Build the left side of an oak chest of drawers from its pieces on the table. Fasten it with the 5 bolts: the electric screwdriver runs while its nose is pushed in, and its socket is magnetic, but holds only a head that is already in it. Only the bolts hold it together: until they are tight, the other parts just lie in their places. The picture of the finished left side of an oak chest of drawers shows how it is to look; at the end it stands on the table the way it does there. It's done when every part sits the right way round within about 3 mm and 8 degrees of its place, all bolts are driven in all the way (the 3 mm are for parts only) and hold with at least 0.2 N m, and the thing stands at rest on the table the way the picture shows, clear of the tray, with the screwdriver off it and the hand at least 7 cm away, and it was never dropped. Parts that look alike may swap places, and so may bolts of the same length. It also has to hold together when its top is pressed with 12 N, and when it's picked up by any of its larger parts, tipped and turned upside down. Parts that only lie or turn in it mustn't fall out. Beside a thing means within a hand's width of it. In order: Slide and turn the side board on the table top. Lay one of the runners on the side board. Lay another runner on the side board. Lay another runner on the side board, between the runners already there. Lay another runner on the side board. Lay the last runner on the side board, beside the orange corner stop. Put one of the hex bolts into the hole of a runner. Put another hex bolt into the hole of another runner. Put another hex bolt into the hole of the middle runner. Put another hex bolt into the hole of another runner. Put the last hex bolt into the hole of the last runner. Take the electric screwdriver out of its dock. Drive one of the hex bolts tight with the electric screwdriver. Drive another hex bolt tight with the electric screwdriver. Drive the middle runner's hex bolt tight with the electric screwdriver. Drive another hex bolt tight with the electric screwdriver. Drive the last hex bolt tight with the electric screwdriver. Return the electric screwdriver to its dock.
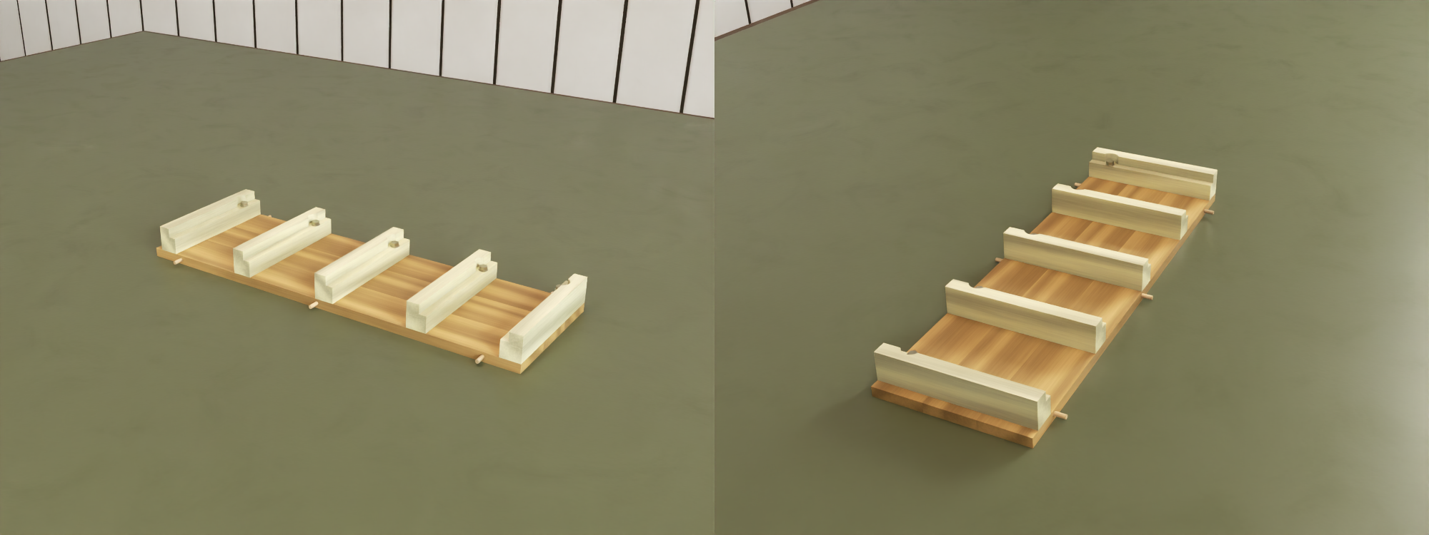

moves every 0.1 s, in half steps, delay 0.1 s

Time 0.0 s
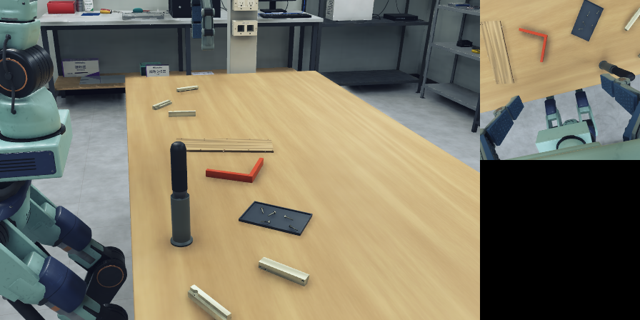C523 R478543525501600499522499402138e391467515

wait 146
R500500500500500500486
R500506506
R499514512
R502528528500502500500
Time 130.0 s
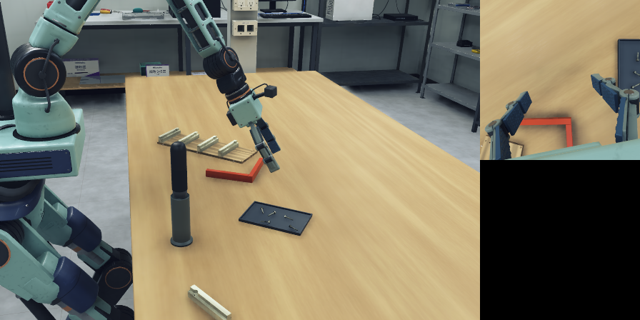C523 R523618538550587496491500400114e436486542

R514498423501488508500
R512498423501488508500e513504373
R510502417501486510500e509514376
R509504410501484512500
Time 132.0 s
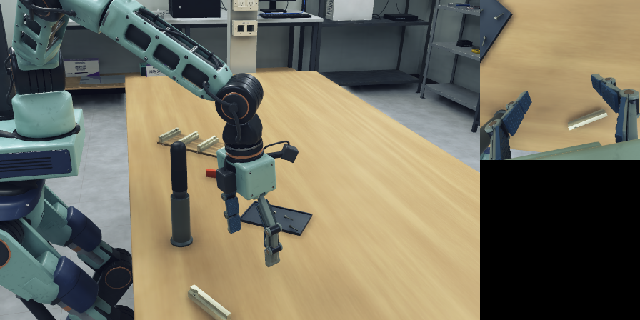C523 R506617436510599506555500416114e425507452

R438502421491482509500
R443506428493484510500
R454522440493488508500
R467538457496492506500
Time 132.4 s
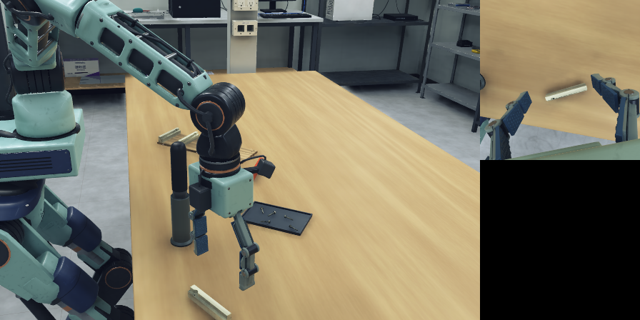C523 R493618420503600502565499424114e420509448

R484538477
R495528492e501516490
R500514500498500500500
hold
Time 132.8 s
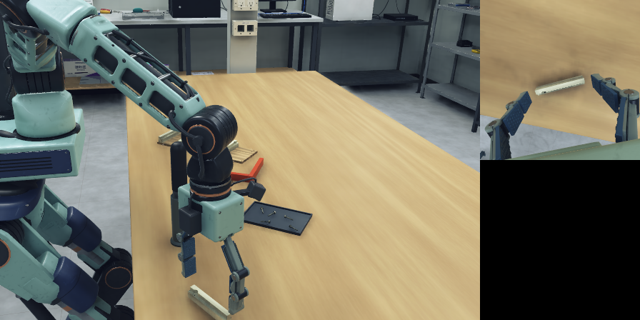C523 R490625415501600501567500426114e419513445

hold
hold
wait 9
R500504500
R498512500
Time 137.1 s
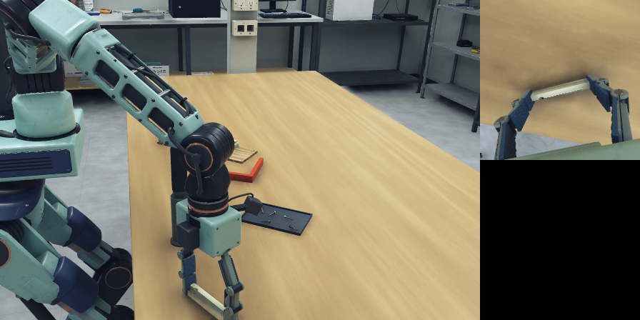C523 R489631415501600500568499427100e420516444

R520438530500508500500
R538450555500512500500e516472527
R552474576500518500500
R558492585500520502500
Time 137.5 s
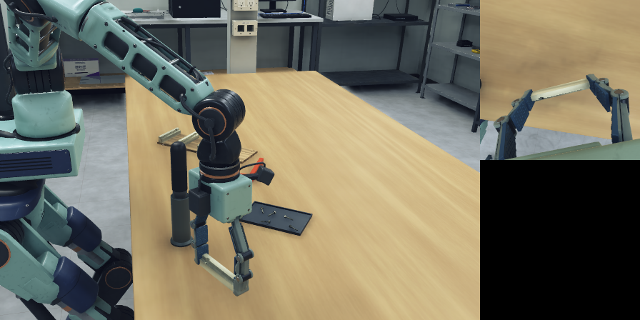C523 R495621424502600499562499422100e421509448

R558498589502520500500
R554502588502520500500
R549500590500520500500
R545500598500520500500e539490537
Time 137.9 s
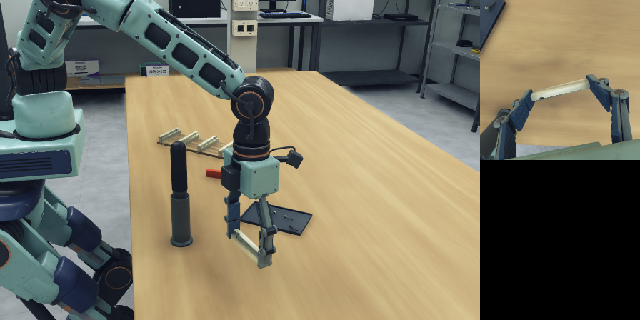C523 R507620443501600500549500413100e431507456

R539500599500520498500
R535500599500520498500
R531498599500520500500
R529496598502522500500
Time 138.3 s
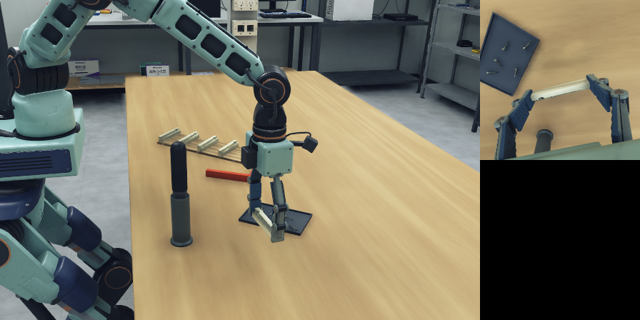C523 R515620465501600499534499406100e440504466

R529498596502522500500e529498542
R527496600502520500500
R524496604500520500500
R520494606500520500500
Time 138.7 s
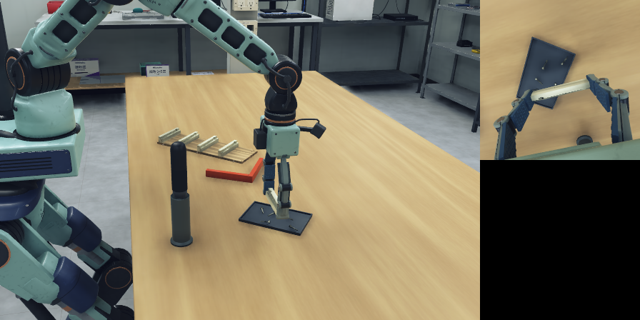C523 R521619487500600500519500402100e447503476

R514496605500520500500
R506498603500520498500e518496549
R502502606500522498500
R498502606502520500500
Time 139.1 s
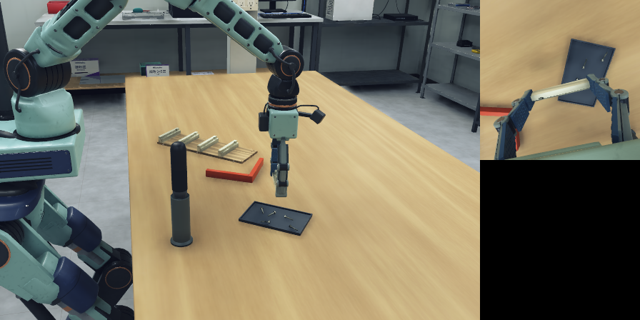C523 R524619510501600499503499400100e452502489

R496500608502520500500
R492500606500520500500
R488500605500520500500e514498557
R484500605500522500500
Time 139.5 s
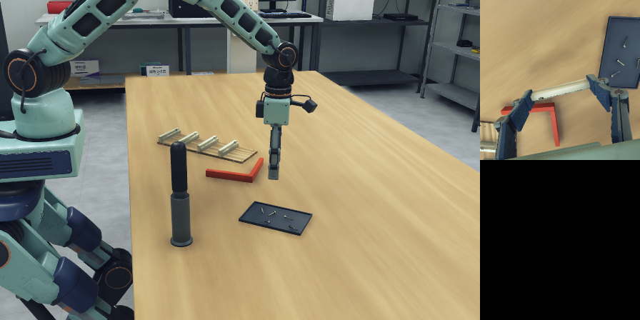C523 R522619534500600499487499401100e455501502

R482500603502522500500
R478498603502520500500
R472498602500520500500
R467498598500520500500e498498556
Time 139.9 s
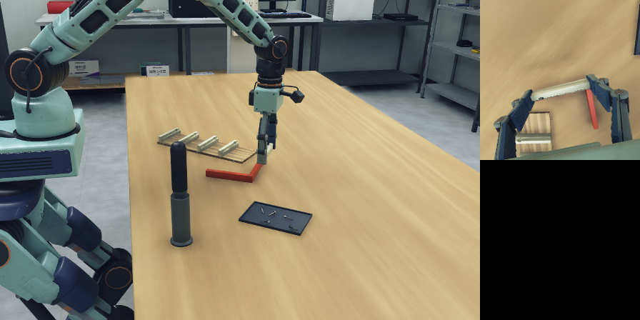C523 R518619557500600499471499404100e457500515

R463500596500520500500
R463506592502520500500
R466514586502518500500
R476530558500512500500
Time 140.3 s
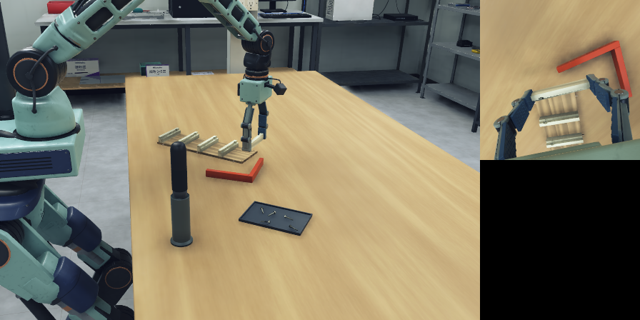C523 R510620577500600499456499410100e456500528

R483542535500506500500
R493540516e513520511
R498530504502502500500
R498516500
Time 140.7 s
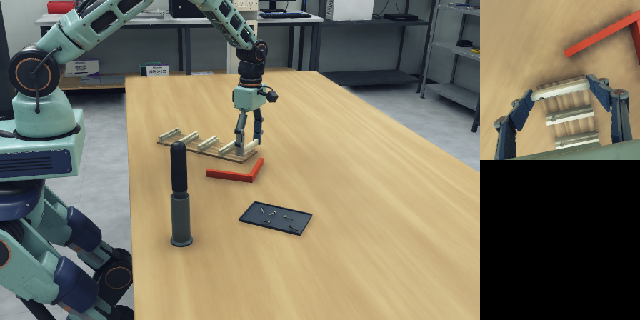C523 R507628584500600499452499412100e457504535

hold
hold
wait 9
R500502500
R500504498
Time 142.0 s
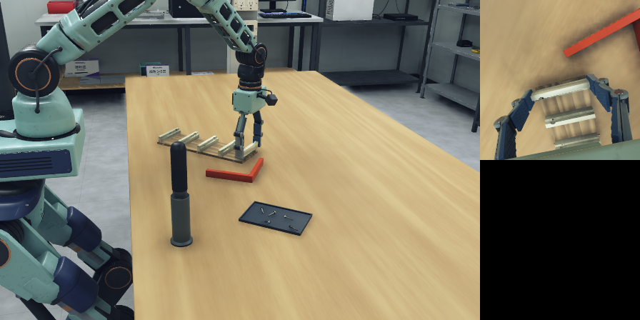C523 R506629584499600499452499412100e458505535

R500506498
R500508498
R500508498
R500506500
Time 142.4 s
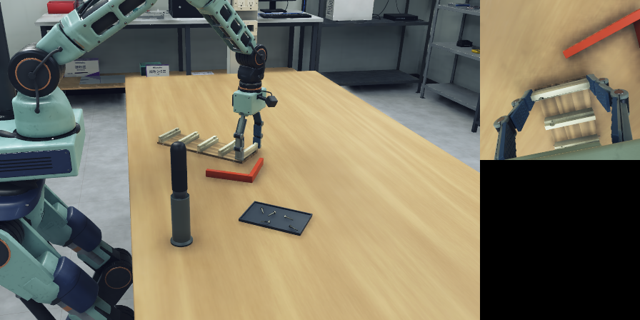C523 R507630584499600499452499412100e458505535

R500506500
R500506500
R500504500
R500504500498500500500
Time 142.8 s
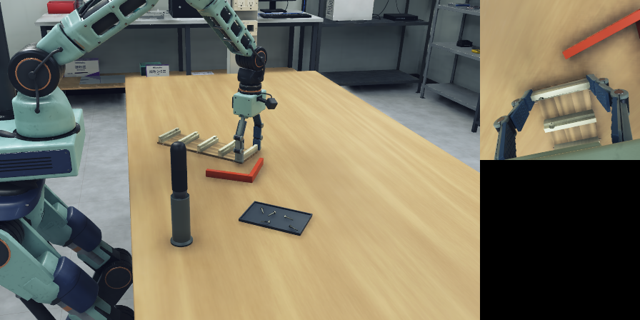C523 R506631584500600499452499412100e459506535

hold
R500500500500500500500
hold
hold
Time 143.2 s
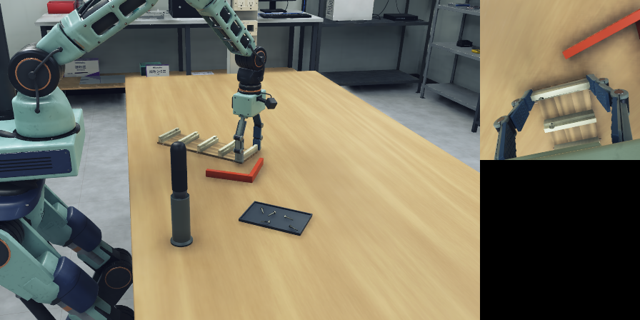C523 R506631584500600499452499412100e459506535

hold
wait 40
R500500500500500500514
hold
hold
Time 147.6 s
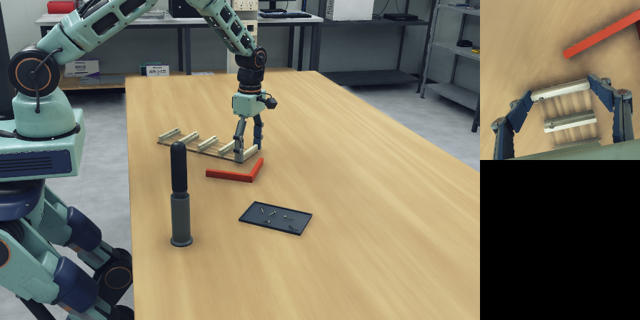C523 R506631584500600499452499412112e459506535

hold
hold
R500492498
R500480498
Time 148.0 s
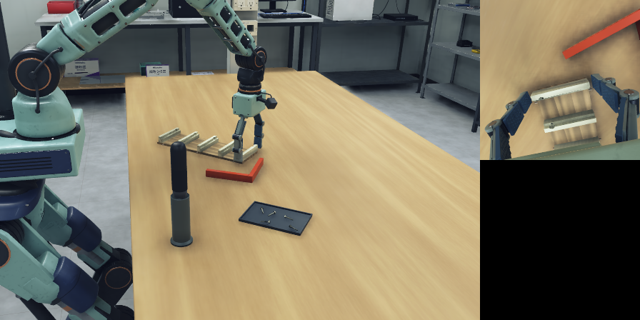C523 R506631584500600499452499412114e459506535

R501462488500498500500
R500448474500496500500
R504452446500492500500
R510468421500488500500
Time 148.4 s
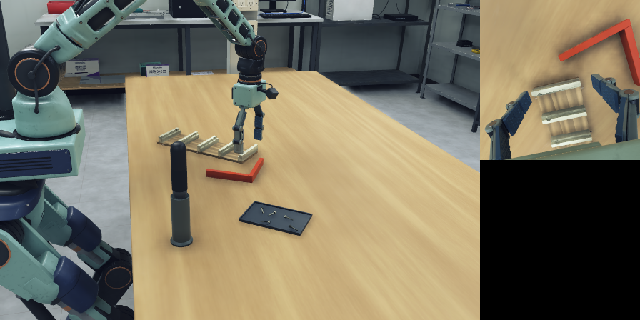C523 R507622579500600499454500411114e455501532

R513484405500486502500
R513494403500486502500
R511496403500486500500e494490439
R511494403498486500500
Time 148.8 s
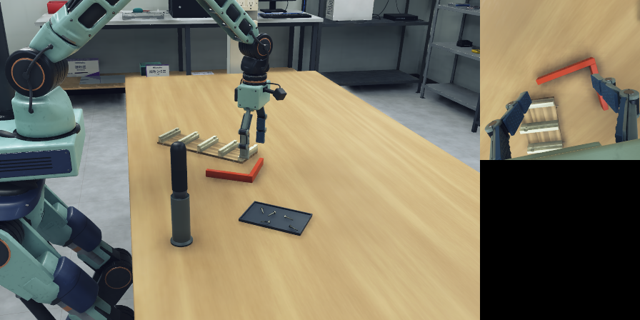C523 R509619559500600500463500407114e453495520

R511494401498486500500
R511498405500486502500
R509500404500486502500
R509500404498486500500e490502445
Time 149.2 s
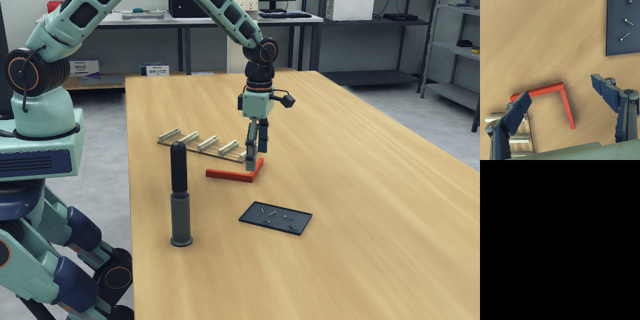C523 R512618538500600500474500403114e451494508

R509498406498486500500
R509496404500486500500
R509496404500486500500
R507496404498486500500
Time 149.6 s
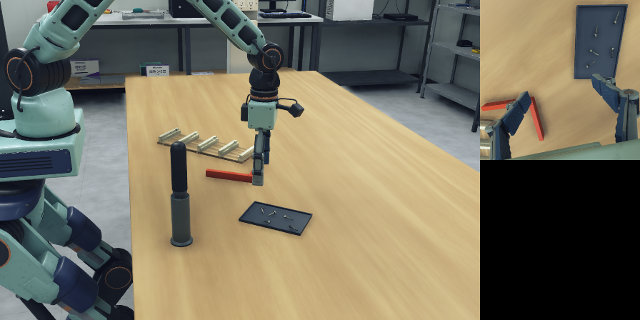C523 R514617517500600500485500401114e448494496

R506496414498486500500
R506496424500488500500
R504498444500492500500
R505500462
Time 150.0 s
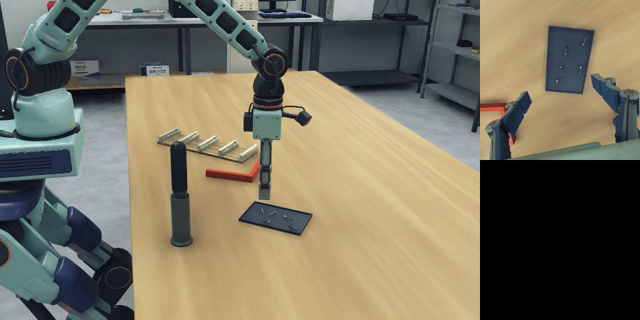C523 R515617498501600500495500400114e445495486

R503500482498498500500
hold
hold
hold
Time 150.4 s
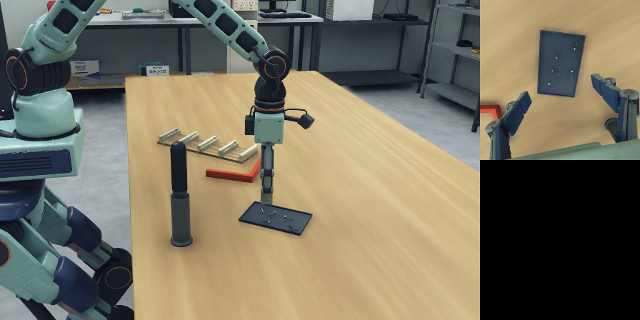C523 R516617495501600499496499400114e445496484

hold
hold
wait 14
R500500500500500500460
R502500498500502498460
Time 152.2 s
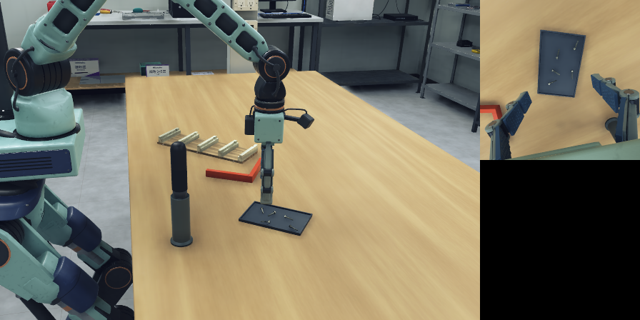C523 R516617495501600499496499400113e445496484

R504500496500506494460
R509502493499512488460
R513502489497518480460
R519504485496524472460e479476512
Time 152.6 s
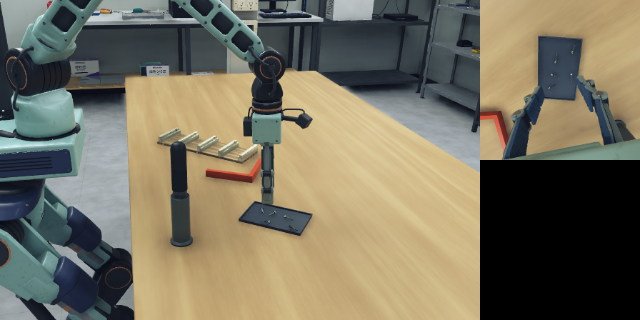C523 R517617494507600498490499401058e444495485

R524504480495530466460
R522504480492532467500
R519502483490528471500
R519504485490526471500
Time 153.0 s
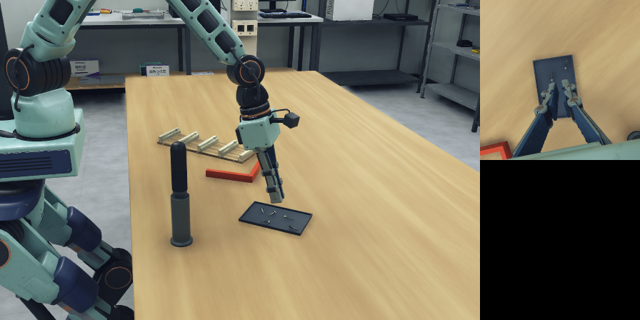C523 R522618490529595490468499405011e440489491

R517506485490524473500
R513504487490520479500
R513504489489518483500
R511506491489518485500
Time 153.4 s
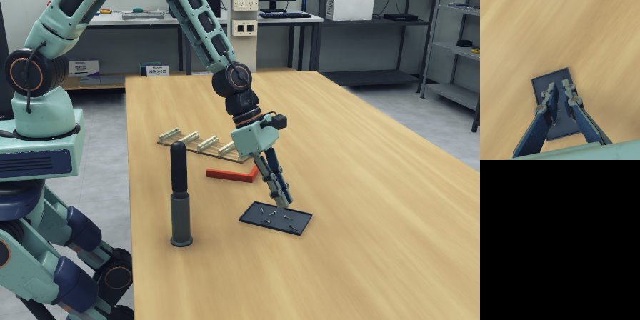C523 R525620487543588478452501412011e444487512

R511508489489518485500
R513514487487520483500
R517520487485518481500
R515522493489510487500e520580610
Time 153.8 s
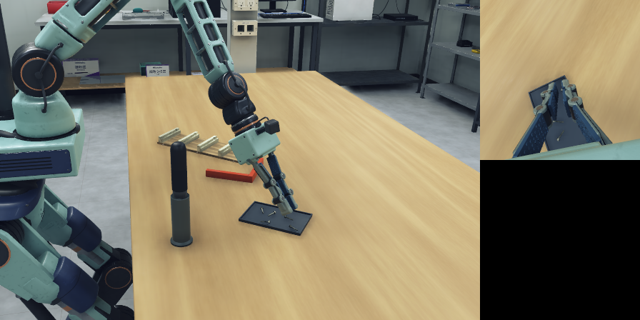C523 R528623484549580465441501420011e449496539

R506520494494506494500
R500514496
hold
hold
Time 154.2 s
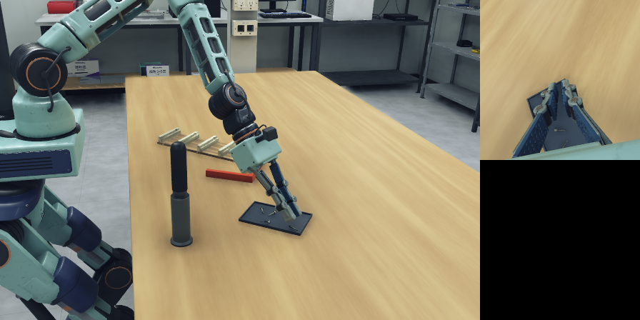C523 R529626483551576461438501422011e452507554

hold
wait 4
R500504500500498500500
R500514502500496500500
R500520504500496500500
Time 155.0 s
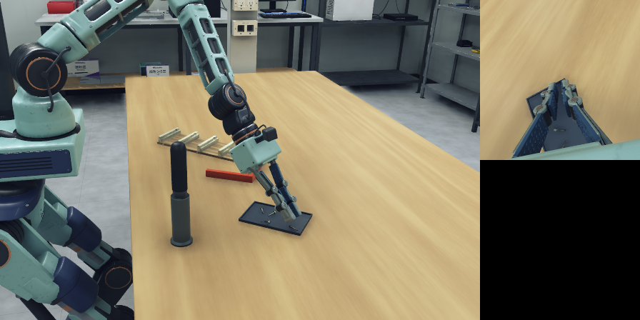C523 R529626483551576461438501422011e453508554

R500520504
R500518502
R500512500
hold
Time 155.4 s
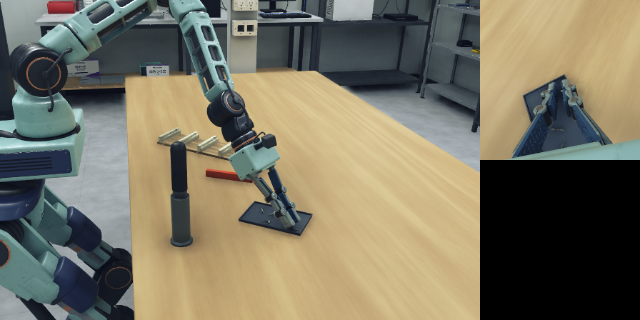C523 R529631484552576461439501421011e454512557

hold
R500504500500498500490
hold
hold
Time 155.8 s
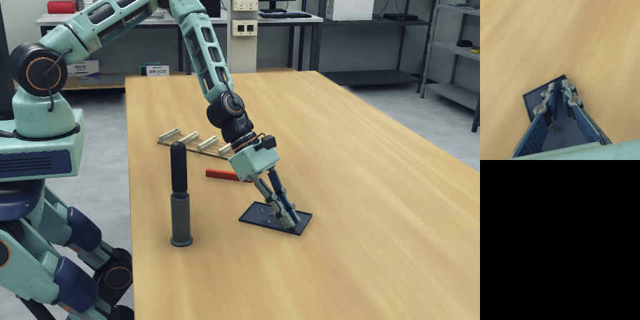C523 R529631484552576462440501420010e454513557

hold
R500504500
hold
hold
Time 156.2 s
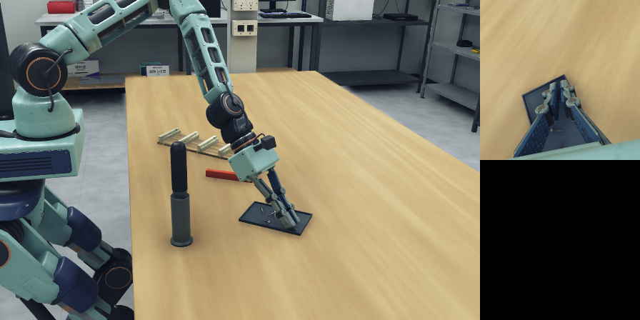C523 R529631484553576462440501420006e455513557

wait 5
R500500500
R500490500
R496472506502500502500
R486452523504500506500
R475450544509500513500
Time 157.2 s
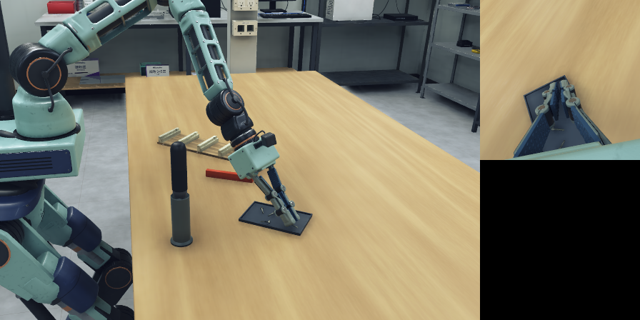C523 R529628484552577462440501420006e453510555

R463468569515498519500
R455486587516498523500
R453494595518496523500
R451494597518496523500
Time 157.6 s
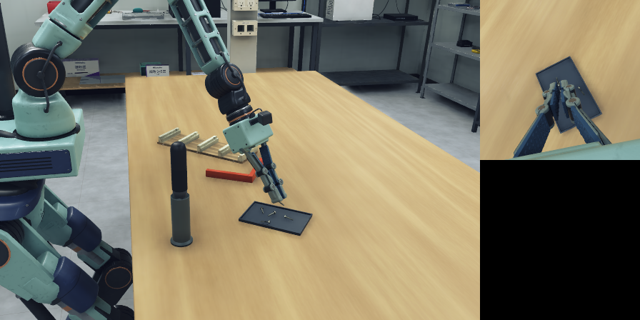C523 R521621498542585469441501420006e443490539

R449496596520496526500
R449496598520496528500
R451496599520496528500
R451496599520498526500
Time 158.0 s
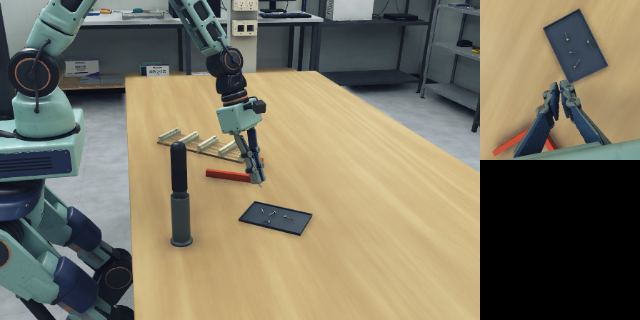C523 R510620519527595482443501418006e438483524

R449498596520498526500
R449498596520496526500
R448500600520496526500e517512485
R446500602518496527500
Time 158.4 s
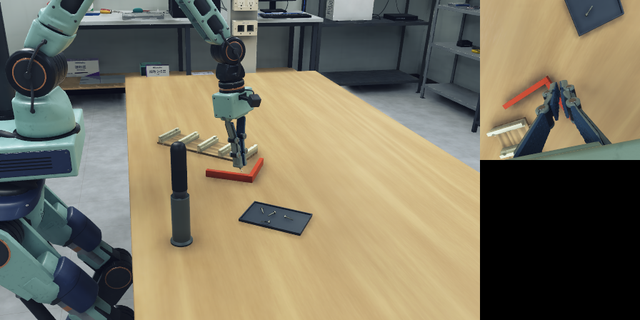C523 R499618540509599496444502417006e438483520

R448498600518496527500
R448498600520496528500
R449498596518496525500
R449498596518498525500
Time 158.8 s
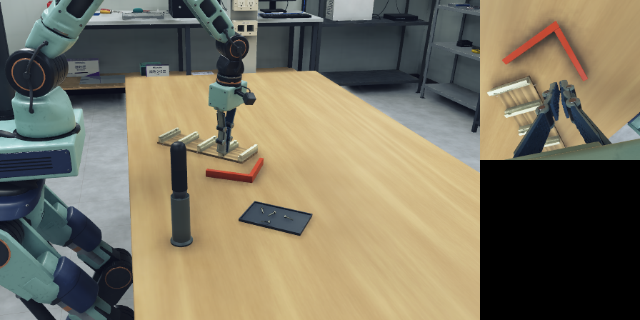C523 R488618562490599508447502415006e443486520

R449498598518496525500e538532501
R448496600518496525500
R448498600518496527500
R446498600518496527500
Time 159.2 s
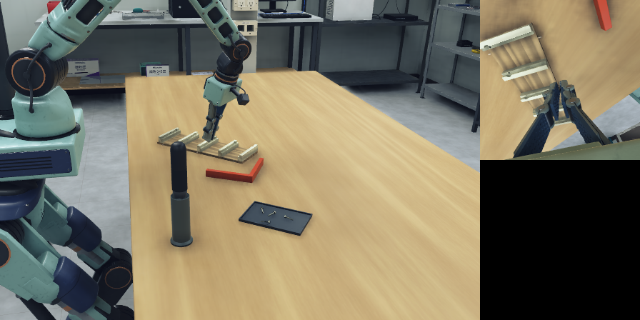C523 R476617583471594520449502414006e450493522

R451498597518498525500
R451496597516498525500
R451498595516496525500
R456506585516496523500
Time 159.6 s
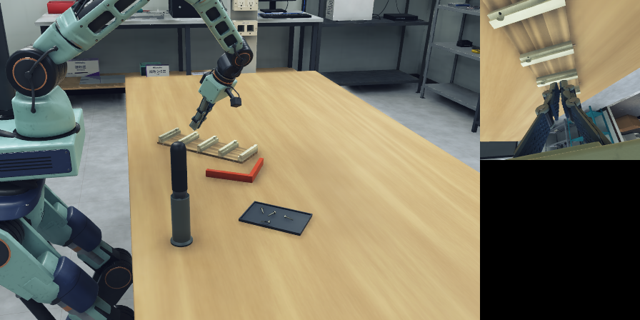C523 R465616604453583529451503413005e458503528

R467518562513498517500e533556516
R479528539507500511500
R491530517
R498526506502500500500
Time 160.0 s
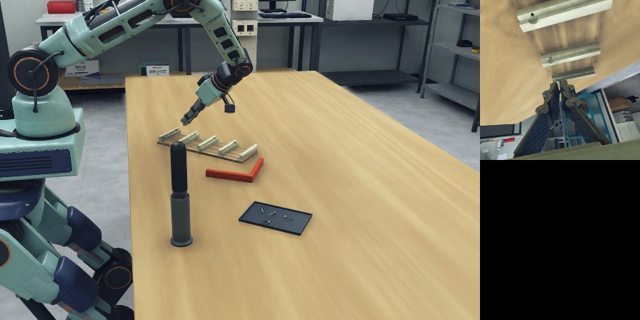C523 R457619619441573534453503412005e465514533

R500514500
hold
hold
hold
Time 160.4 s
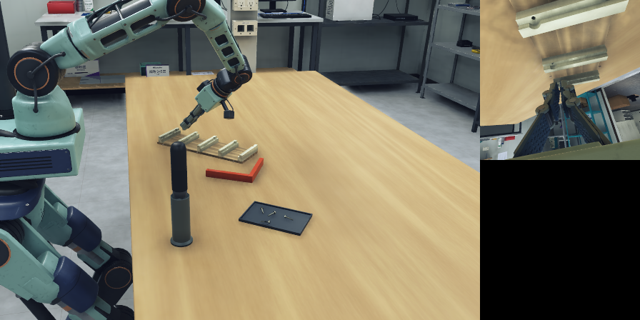C523 R457623619441572535453504412005e466517534

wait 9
R498500502
R496502504
R492502505
R490502505
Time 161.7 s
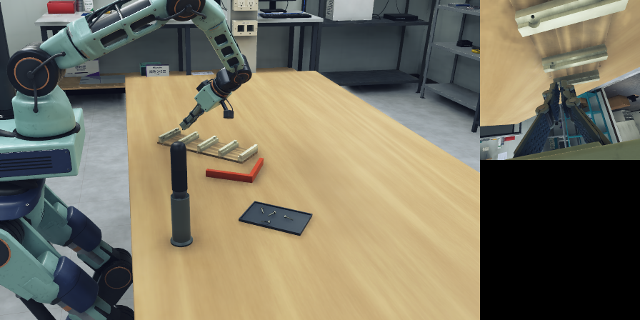C523 R457623620441573535453504412005e466517534

R492502503
R492502503
R490502505
R490502505
